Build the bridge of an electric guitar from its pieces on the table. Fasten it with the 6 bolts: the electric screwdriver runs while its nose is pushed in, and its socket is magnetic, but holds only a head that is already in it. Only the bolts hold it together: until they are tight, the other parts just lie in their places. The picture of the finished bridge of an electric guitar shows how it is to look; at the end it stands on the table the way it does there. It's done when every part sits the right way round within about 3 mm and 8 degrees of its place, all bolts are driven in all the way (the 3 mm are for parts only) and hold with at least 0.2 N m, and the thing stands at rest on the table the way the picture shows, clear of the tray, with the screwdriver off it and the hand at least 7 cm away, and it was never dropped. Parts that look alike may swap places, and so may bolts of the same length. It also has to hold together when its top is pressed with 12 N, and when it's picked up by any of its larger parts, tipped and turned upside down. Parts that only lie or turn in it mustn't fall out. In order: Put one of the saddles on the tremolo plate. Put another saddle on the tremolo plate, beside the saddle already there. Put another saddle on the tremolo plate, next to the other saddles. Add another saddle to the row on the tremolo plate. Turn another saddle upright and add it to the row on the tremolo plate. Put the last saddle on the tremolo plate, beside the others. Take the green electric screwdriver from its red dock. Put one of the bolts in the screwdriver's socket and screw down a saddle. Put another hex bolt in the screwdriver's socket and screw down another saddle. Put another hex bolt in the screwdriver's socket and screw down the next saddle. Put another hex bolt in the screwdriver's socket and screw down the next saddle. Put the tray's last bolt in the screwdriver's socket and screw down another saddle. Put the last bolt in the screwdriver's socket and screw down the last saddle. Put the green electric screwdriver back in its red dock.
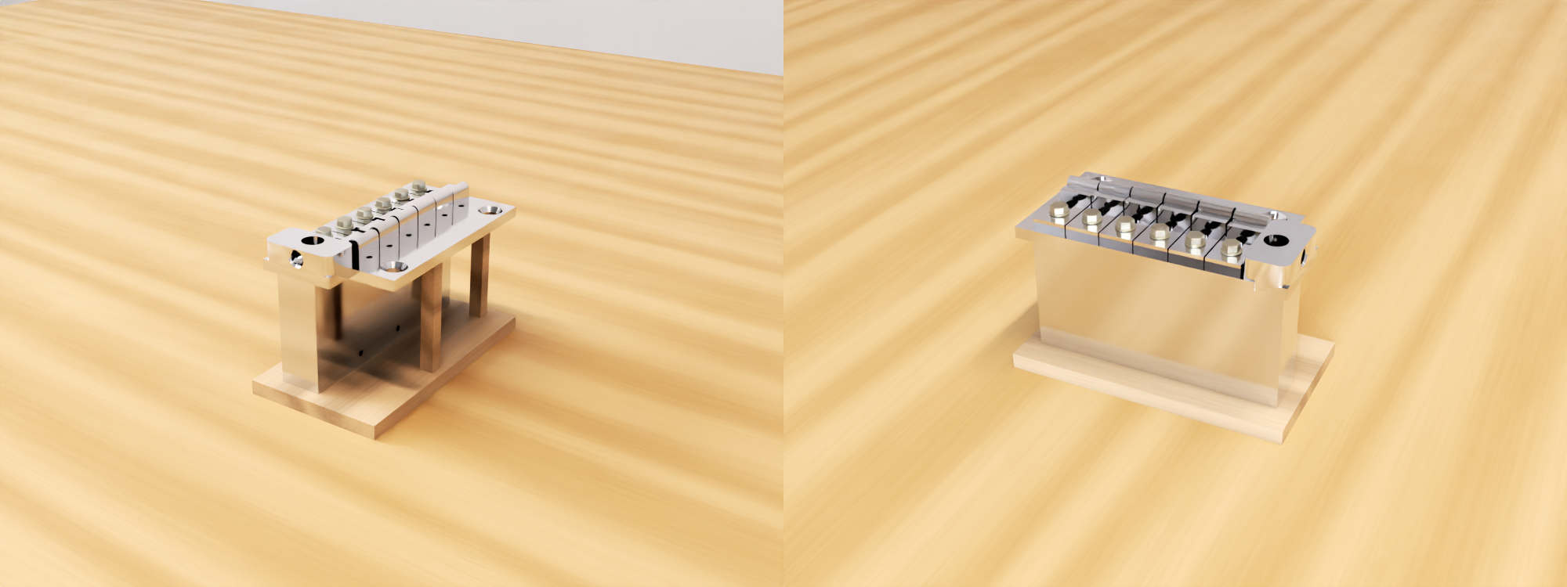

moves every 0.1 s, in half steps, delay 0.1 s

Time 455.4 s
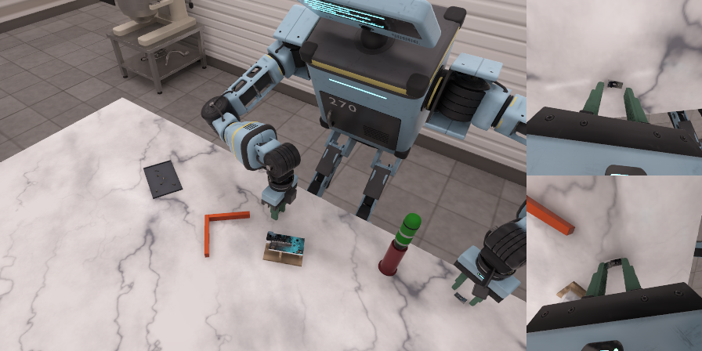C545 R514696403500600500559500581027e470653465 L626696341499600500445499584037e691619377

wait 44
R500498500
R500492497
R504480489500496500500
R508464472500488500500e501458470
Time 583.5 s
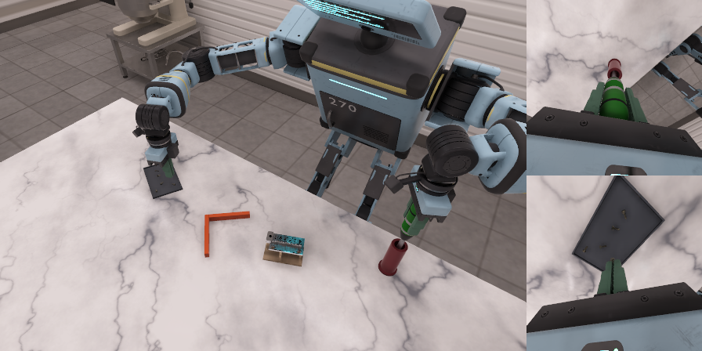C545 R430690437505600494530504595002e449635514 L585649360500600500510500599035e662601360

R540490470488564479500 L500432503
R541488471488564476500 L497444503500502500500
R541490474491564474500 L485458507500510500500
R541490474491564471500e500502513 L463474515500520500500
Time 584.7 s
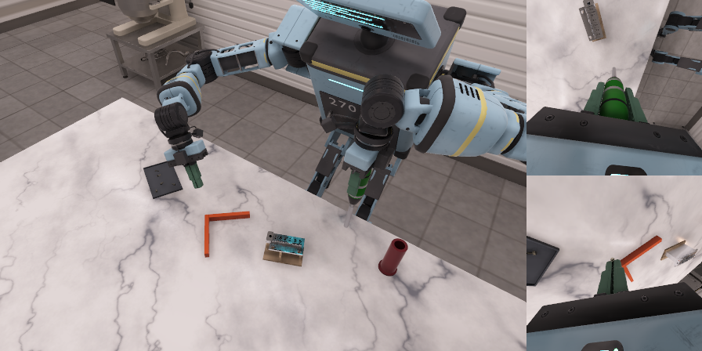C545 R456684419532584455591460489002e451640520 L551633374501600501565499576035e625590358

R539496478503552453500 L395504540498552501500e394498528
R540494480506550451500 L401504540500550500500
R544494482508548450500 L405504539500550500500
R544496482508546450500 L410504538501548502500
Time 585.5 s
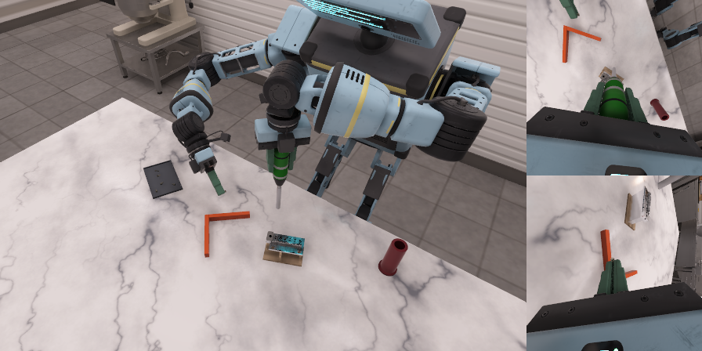C545 R474682409545560434513423438002e453644522 L511636390501600501599499515035e585593373

R550496479514534442500 L497498500
R552494481513532440500 L502498499500500500500
R553496482514530439500
R552496481514528439500
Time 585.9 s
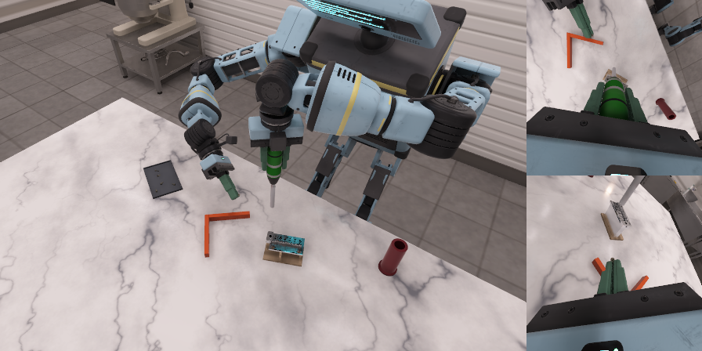C545 R485681405550546427464435434002e454649522 L509636390500600500599500511035e583593374

R553494480516526438500
R555494478516522438500
R552494475516518440500
R548492473514516447500e508520475
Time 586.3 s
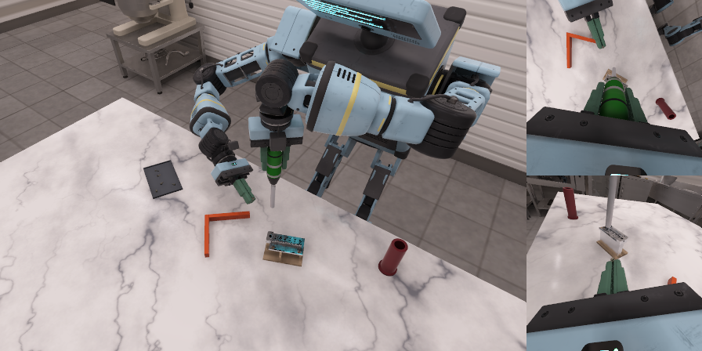C545 R496680400554531422428469438002e456654520 L509636390500600500599500511035e583593374

R542490473511512460500
R537490472507506474500
R531492475504502486500
R521496478
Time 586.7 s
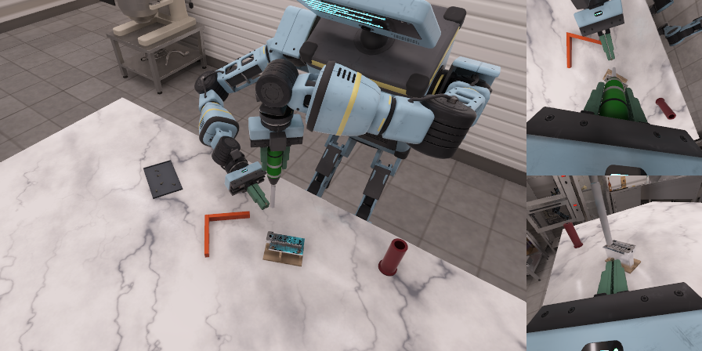C545 R506678394555520419417498444002e458658514 L509636390500600500599500511035e583593374

R511498485
R506498495
R502498499
hold
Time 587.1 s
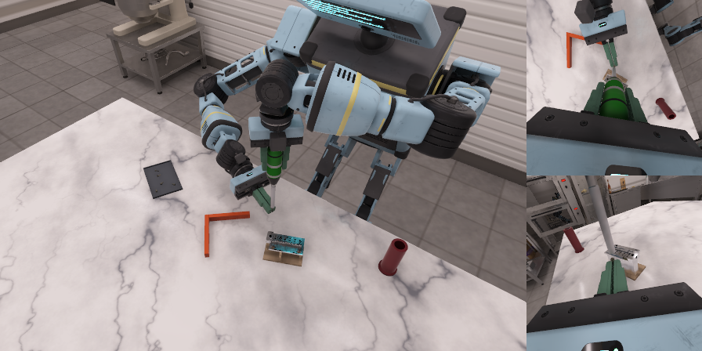C545 R509677391555520419417500444002e457657509 L509636390500600500599500511035e583593374

hold
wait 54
R499498498
R499496496
R501494494
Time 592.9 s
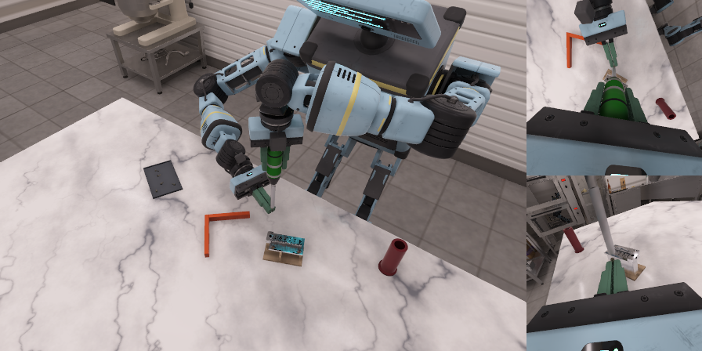C545 R509677391555520419417500444002e457657509 L509636390500600500599500511035e583593374

R501492494
R500492497
R500494497
hold
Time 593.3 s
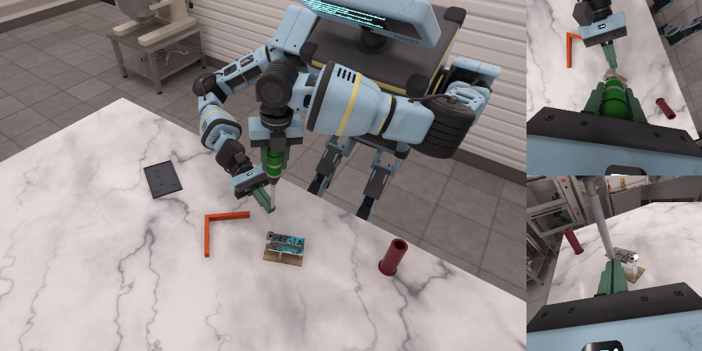C545 R509676390555520419417500444002e457656508 L509636390500600500599500511035e583593374

R500498500
R500496500
L500498500500502500500
L500498500500518500500
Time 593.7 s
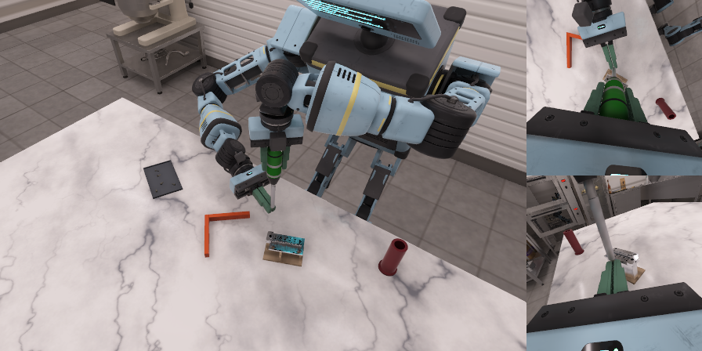C545 R509675390555520419417500444002e456656508 L509636390500600500599500511035e583593374

R500498500 L500498500500542500500
L502498499500558500500
L502498499500562500500
L502498499500560500500e502500499
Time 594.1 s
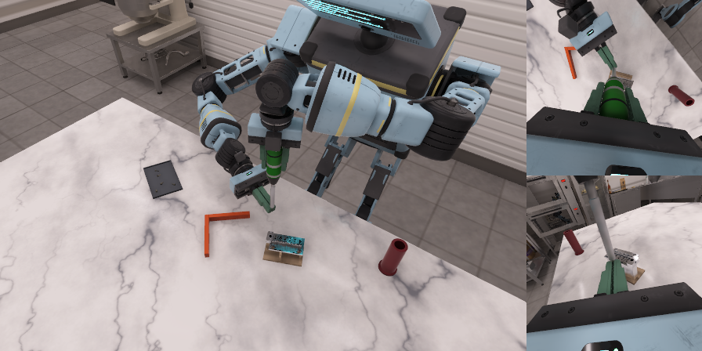C545 R509675390555520419417500444002e456656508 L509635390500600500598500478035e583594374

L502496499500560500500
L502496499500560500500
L500500497500562500500
L500500497500562500500
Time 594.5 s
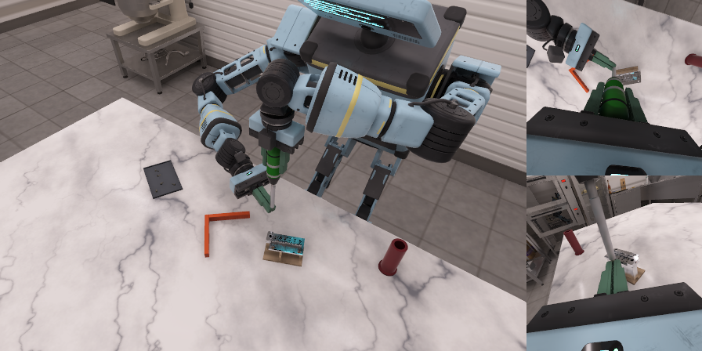C545 R509675390555520419417500444002e457656508 L509635390500600500578500438035e583595373

L500500500500560500500
L501498502500542500500
L501498502500518500500
hold
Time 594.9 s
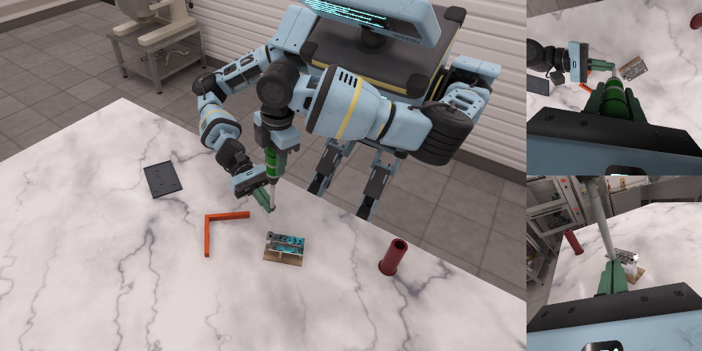C545 R509675390555520419417500444002e457656508 L509635390500600500551500414035e583596373

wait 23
R500502500
R499504498
R499502498
R500498500
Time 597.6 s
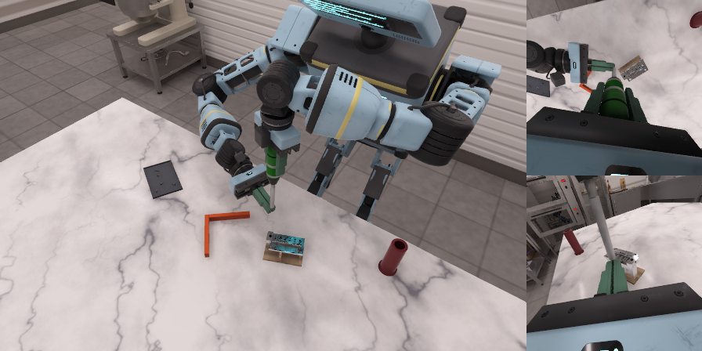C545 R509675389555520419417500444002e457656508 L509635390500600500551500414035e583596373

R502496499
R502496499 L500498500500496500500
L500498500500474500500
R500496500 L500498500500452500500
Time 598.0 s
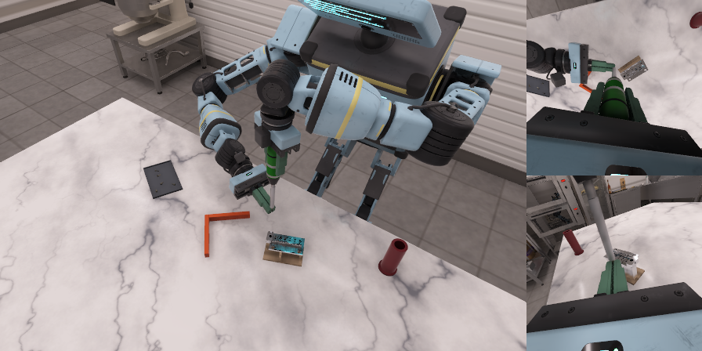C545 R509675389555520419417500444002e457656507 L509635390500600500552500414035e583596373

L500498500500442500500
L500500500500440500500
L500500500500438500500
L500500500500438500500e503488503
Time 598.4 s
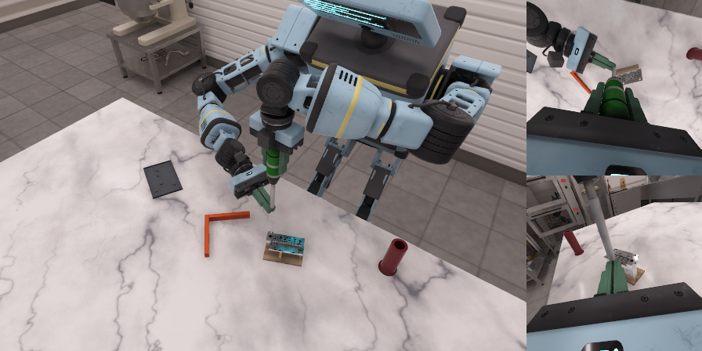C545 R509675389555520419417500444002e456655507 L509635390500600500581500441035e583595373

L498500501500440500500
L498498501500440500500
L498498501500438500500
L498498501500442500500
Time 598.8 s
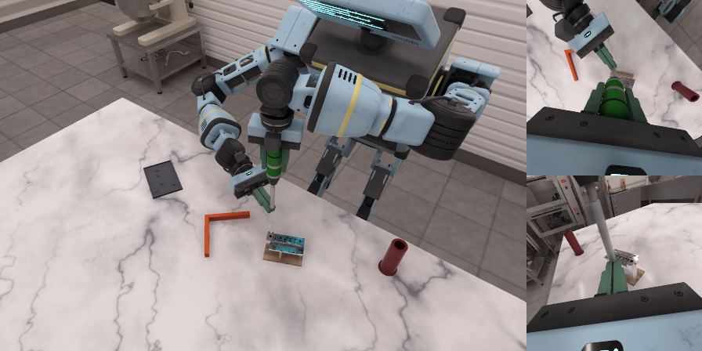C545 R509674389555520419417500444001e456655507 L509636390500600500597500478035e583593374

L501498502500466500500
L501498502500488500500
hold
hold
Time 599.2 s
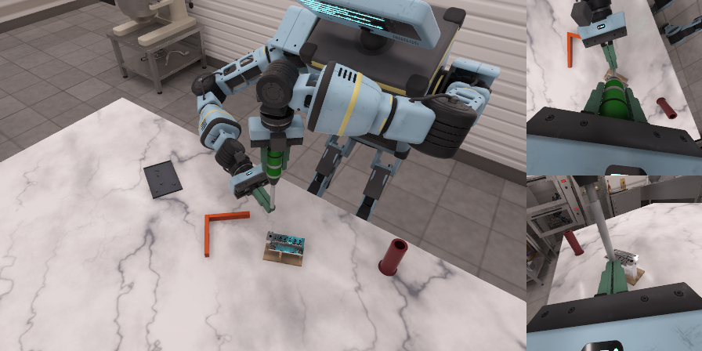C545 R509674389555520419417500444001e456655507 L509636390500600500599500510035e584593374

hold
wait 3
L500498500502500499500
hold
hold
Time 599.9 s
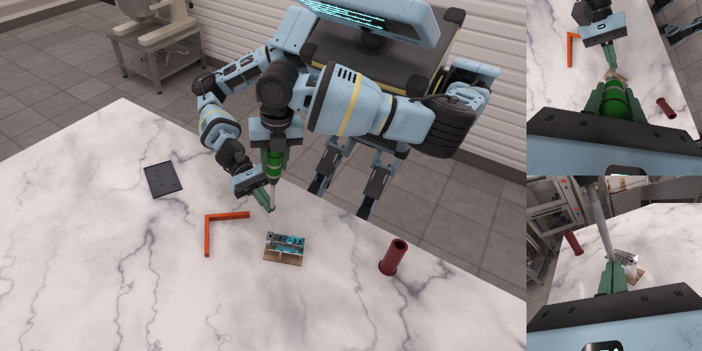C545 R509674389555520419417500444001e456655507 L509636390500600500599500511035e584593374

hold
hold
hold
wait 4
R500500500500502500514
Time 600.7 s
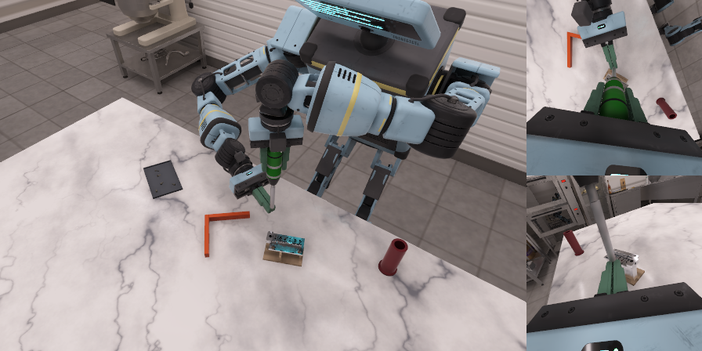C545 R509674389555520419417500444001e456655507 L509636390500600500599500511035e583593374

R500502500500500500508
hold
R501500502500500500500
R500498500
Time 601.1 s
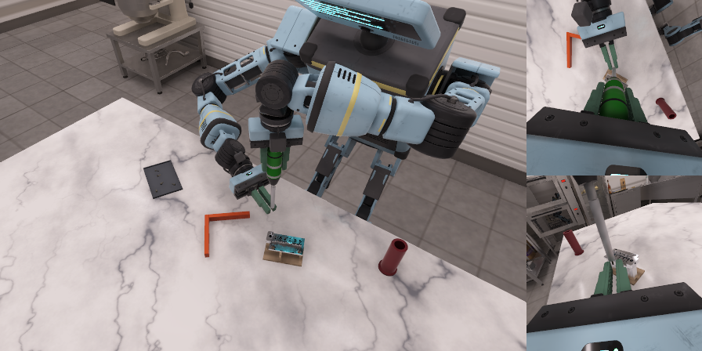C545 R509675389555520419417500444008e456656507 L509636390500600501599500511035e583593374

hold
hold
hold
hold
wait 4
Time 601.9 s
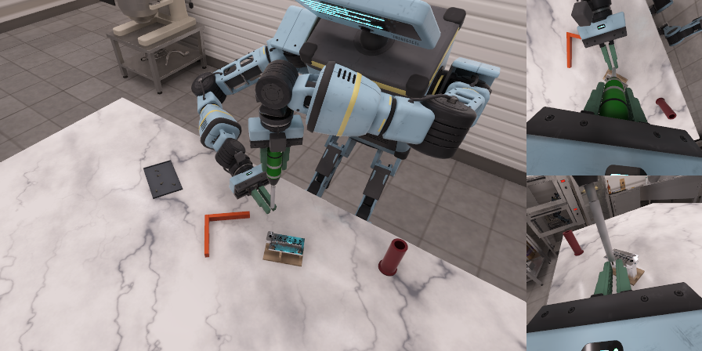C545 R509675389555520419417500444008e456655507 L509636390500600501599500511035e583593374

hold
hold
hold
hold
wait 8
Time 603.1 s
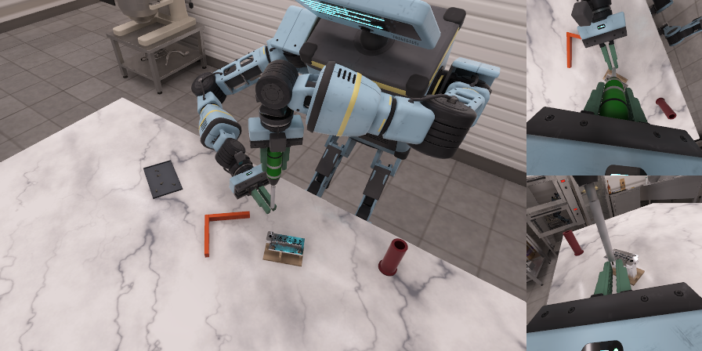C545 R509675389555520419417500444008e456655507 L509636390500600501599500511035e583593374

hold
hold
hold
hold
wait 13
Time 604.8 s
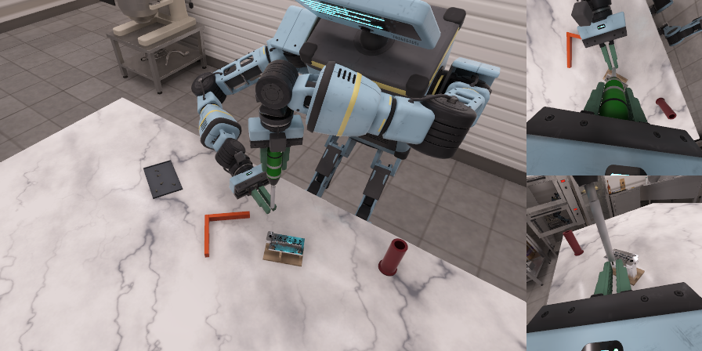C545 R509675389555520419417500444008e456655507 L509636390500600501599500511035e583593374

hold
hold
hold
hold
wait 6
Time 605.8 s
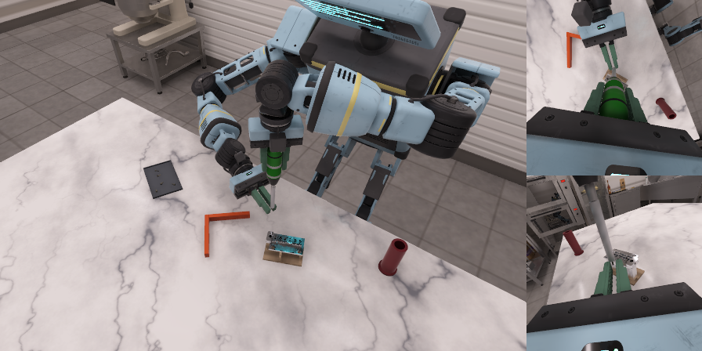C545 R509675389555520419417500444008e456655507 L509636390500600501599500511035e583593374

hold
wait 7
R500500503
R497500505 L500496500
R492502509
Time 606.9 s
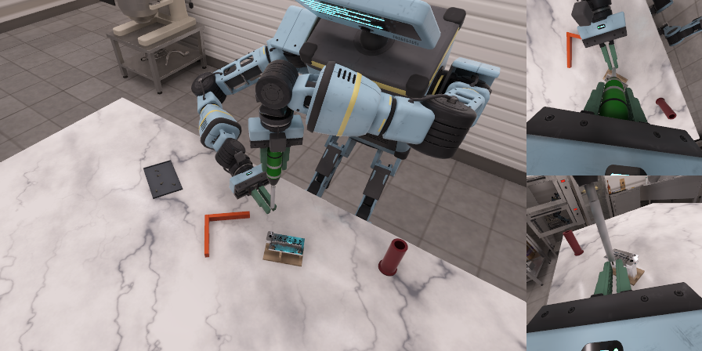C545 R509675389555520419417500444008e456655507 L509636390500600501599500511035e583593374

R487504516500500500503 L498494501
R476506525505500506500 L500494497
R463510531511498514500 L502498493
R443514534518496522500 L505504478
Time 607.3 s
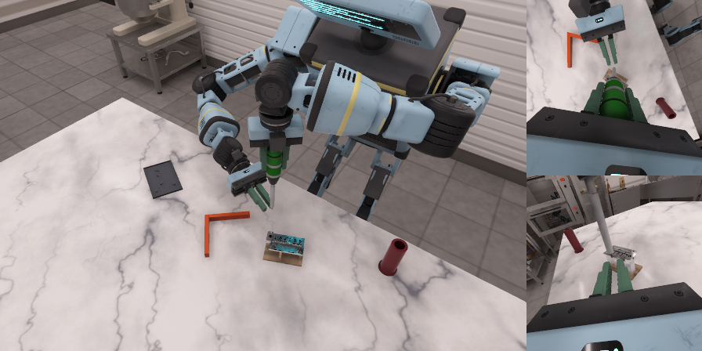C545 R506676393554522419417500444011e456655511 L509635390500600501599500511035e583593374

R427520540524496529500 L508510465
R412520544529494536500e479430525 L509516454
R406520549531492537500 L509520448
R404520553532492536500 L507522452
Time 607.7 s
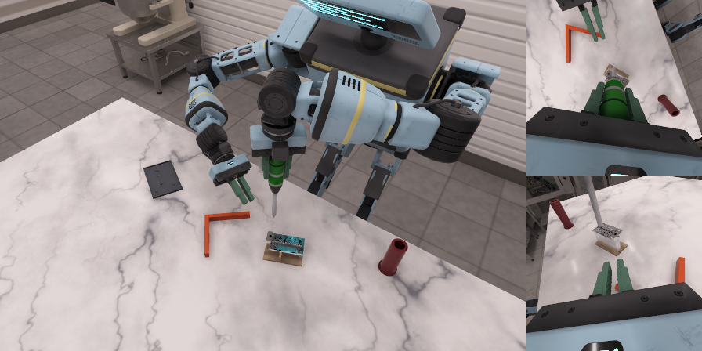C545 R491679401550546426420492441011e451642517 L510637383500600501599500511035e586594372

R406520556532492536500 L506522466
R407518553535490536500 L505516481
R408518552535488536500e492468494 L502510490
R407518551534486535500 L500504497
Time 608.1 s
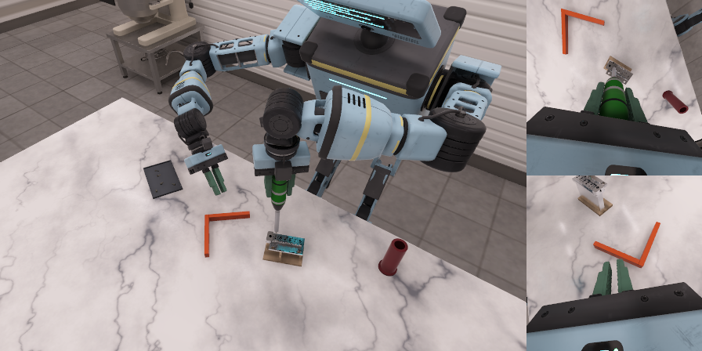C545 R472683412540570441426487434011e449633520 L511642375500600501599500511035e588597369

R407516551535486533500
R409516549537486532500
R407518548537486532500
R410518545535486530500e497484468
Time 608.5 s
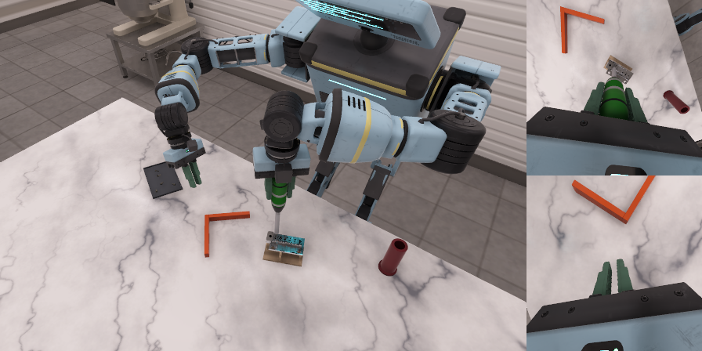C545 R450687424522592469437489423011e448629518 L511643375500600501599500511035e588598369

R421516542536486528500
R437518534529488523500
R454526523521492516500
R472524513513496510500
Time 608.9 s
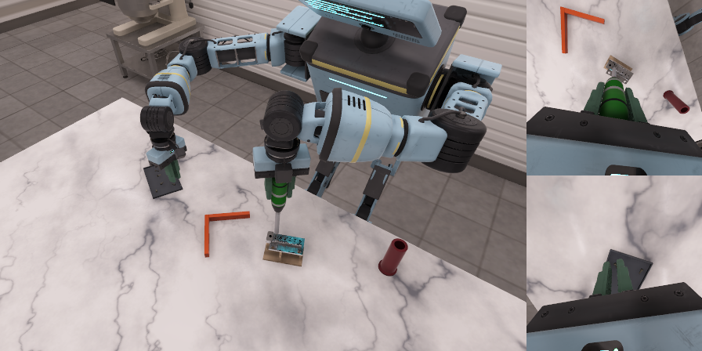C545 R432691433504600494446497416011e448627511 L511643375500600501599500511035e588597369

R488520505
R498512501501498502500
hold
hold
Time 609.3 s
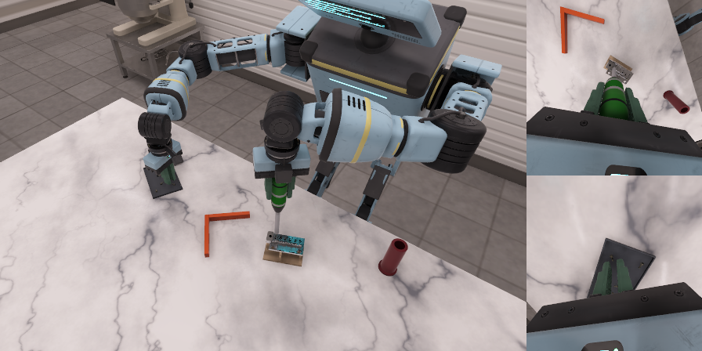C545 R428695435500600500448500414011e448628509 L511643375500600501599500511035e588597369

hold
hold
hold
hold
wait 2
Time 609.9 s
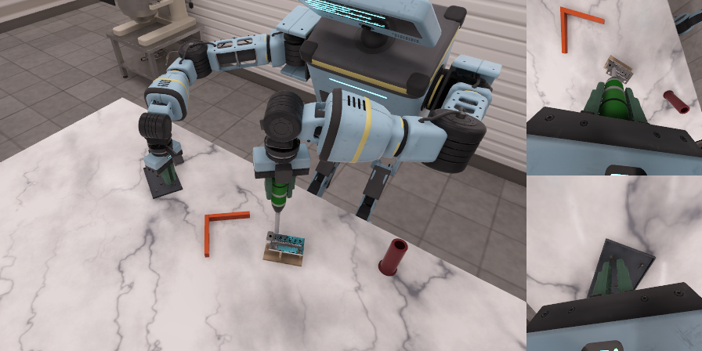C545 R429695435500600500449500414011e448628509 L511643375500600501599500511035e588597369

hold
hold
hold
hold
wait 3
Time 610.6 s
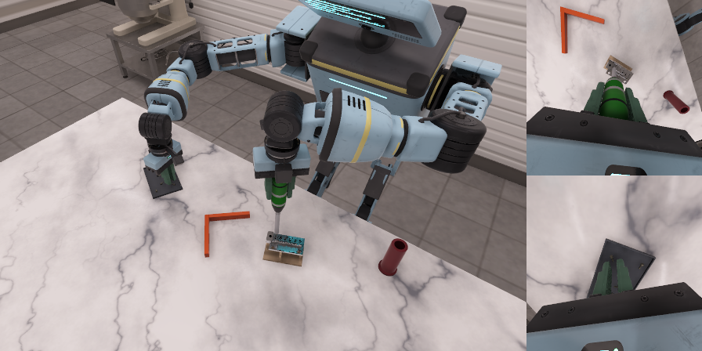C545 R429695435500600500449500414011e448628509 L511643375500600501599500511035e588597369

hold
hold
hold
hold
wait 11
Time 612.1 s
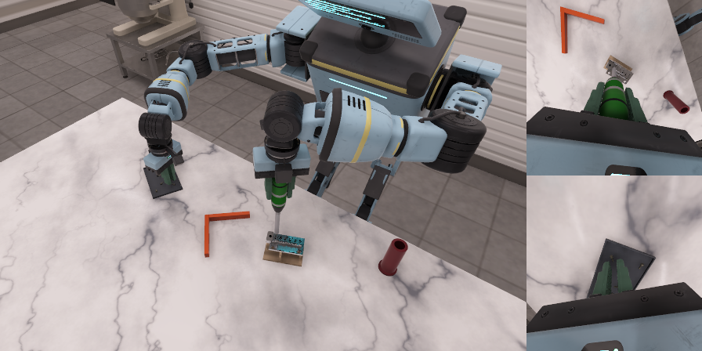C545 R429695435500600500449500414011e448628509 L511643375500600501599500511035e588597369

hold
hold
hold
hold
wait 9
